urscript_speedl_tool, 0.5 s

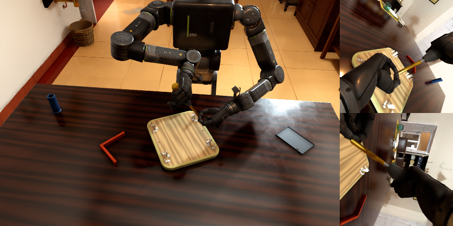R 0 711 805, -73 55 -40, 43 -9 -90, 0, tips 16 52 119, 25 50 126, 5 39 119, -10 38 73, -22 37 70. L 119 817 845, -93 24 29, 24 -21 95, 0, tips 17 -40 106, 19 -52 108, 7 -45 63, -10 -43 56, -22 -42 51. Base. Camera 943, -1 68 73, 100 1 0

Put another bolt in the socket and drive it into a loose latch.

speedl(in_tool([0.000, 0.000, 0.000, 0.00, 0.00, 0.00]), a=5) # right
rq_move(255) # right
set_thumb([0.000, 0.000, 0.000]) # right
set_index([0.000, 0.000, 0.000]) # right
set_middle([0.000, 0.000, 0.000]) # right
set_ring([0.000, 0.000, 0.000]) # right
set_little([0.000, 0.000, 0.000]) # right
speedl(in_tool([0.000, -0.004, -0.003, 0.00, 0.00, 0.00]), a=5) # left
rq_move(255) # left
set_thumb([0.000, 0.000, 0.000]) # left
set_index([0.000, 0.000, 0.000]) # left
set_middle([0.000, 0.000, 0.000]) # left
set_ring([0.000, 0.000, 0.000]) # left
set_little([0.000, 0.000, 0.000]) # left
set_base([0.000, 0.000, 0.000])
